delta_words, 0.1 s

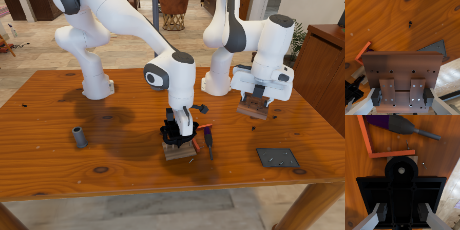R 35 533 593, 0 100 -1, 23 -1 -97, 50. L 314 429 623, 0 100 0, 90 0 -43, 65. Camera 669, 1 63 78, 100 -1 0

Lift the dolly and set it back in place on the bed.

R right 0 close 9 L right 0 close 9
